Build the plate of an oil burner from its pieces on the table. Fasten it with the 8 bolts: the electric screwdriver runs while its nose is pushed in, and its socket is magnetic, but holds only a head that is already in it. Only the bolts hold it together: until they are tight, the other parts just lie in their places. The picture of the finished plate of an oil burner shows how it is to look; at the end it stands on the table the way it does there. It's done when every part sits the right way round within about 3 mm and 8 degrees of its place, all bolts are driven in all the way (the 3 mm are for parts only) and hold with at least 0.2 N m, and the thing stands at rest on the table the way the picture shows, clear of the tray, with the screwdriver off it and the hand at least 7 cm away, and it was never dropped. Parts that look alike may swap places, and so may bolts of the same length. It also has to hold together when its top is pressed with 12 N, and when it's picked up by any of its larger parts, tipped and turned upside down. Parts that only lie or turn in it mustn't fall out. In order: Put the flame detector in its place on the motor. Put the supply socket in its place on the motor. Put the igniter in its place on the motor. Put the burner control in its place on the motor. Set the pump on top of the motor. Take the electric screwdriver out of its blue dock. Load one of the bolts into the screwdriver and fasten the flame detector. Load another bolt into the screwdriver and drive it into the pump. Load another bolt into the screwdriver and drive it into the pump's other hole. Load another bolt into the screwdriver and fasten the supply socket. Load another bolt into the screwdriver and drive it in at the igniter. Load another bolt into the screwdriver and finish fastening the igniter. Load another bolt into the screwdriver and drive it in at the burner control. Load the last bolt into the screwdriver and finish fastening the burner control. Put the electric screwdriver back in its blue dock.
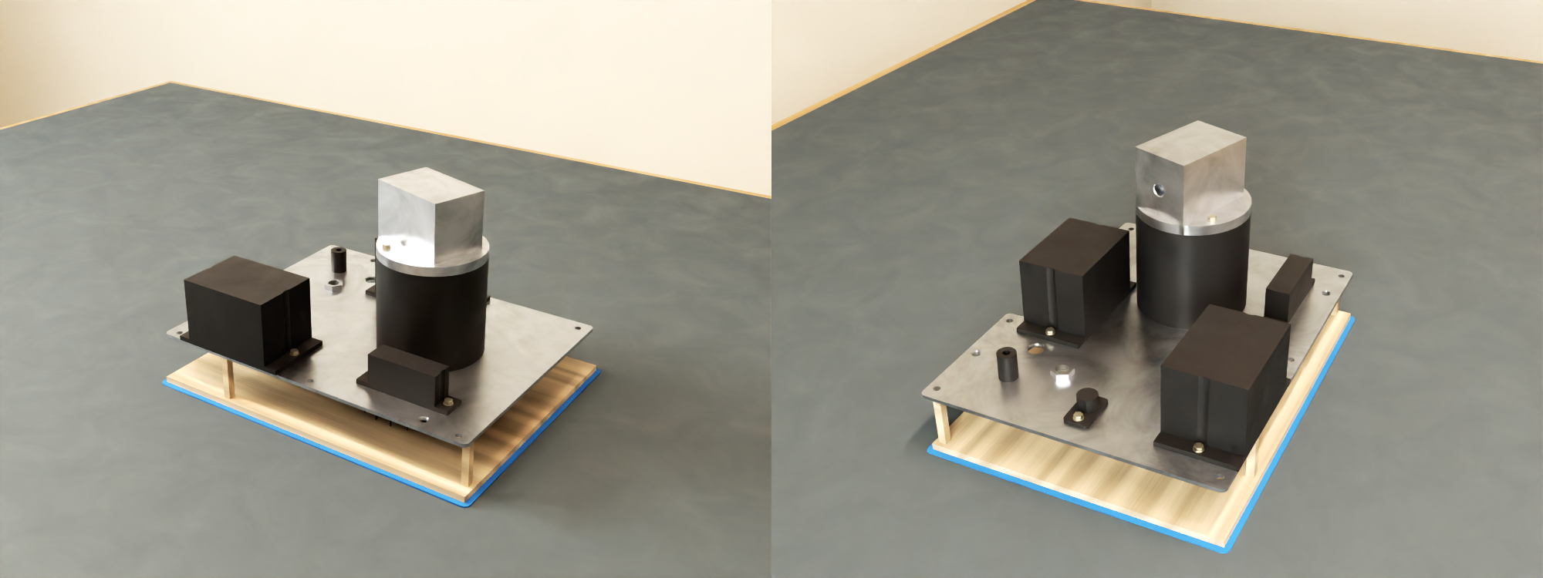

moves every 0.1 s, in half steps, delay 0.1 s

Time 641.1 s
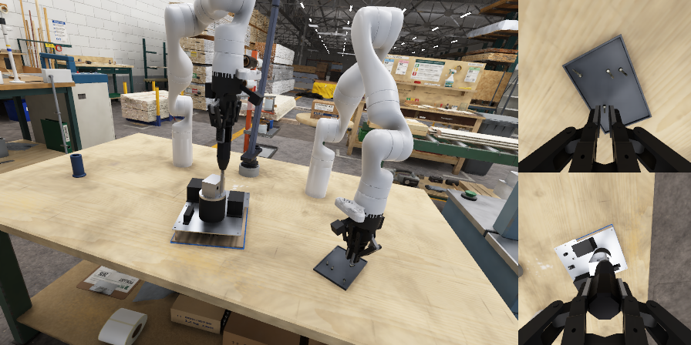C523 R480548415499600501461501408034e438476481 L575616387500600501463499593012e571472434

hold
hold
hold
hold
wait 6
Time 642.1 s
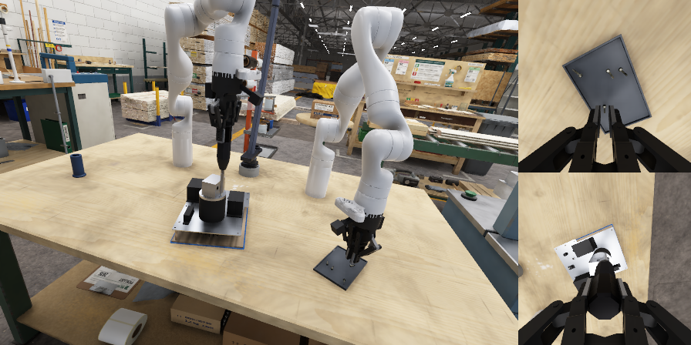C523 R480548415499600501461501408034e438476481 L575616387500600501463499593012e571472434

hold
hold
hold
hold
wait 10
